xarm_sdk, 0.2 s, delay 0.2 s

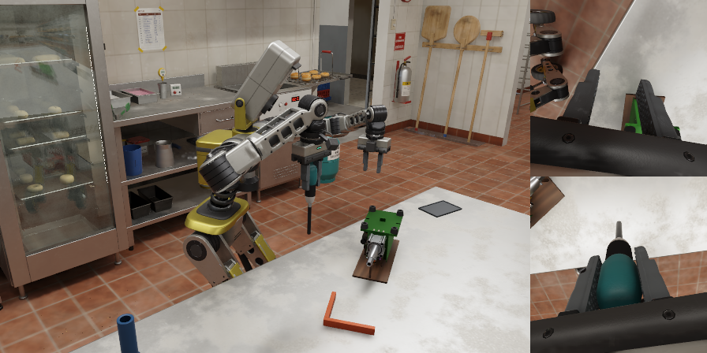R 356 -293 333, 1 0 -100, -41 -91 0, 34. L 444 233 210, 0 0 -100, 99 -16 0, 40. Base. Camera 668 -1431 798, -34 87 -35, 93 36 -1
right.set_servo_cartesian([355.5, -293.3, 333.1, 180.0, -0.4, -24.3])
right.set_gripper_position(263)
left.set_servo_cartesian([444.4, 233.3, 210.1, -179.8, 0.2, 80.7])
left.set_gripper_position(310)
base.move(0.0, 0.0, 0.0)

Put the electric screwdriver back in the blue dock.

right.set_servo_cartesian([359.7, -288.7, 334.1, 180.0, -0.4, -23.8])
right.set_gripper_position(193)
left.set_servo_cartesian([440.9, 240.1, 210.0, -179.7, 0.1, 81.4])
base.move(0.0, 0.0, -13.4)
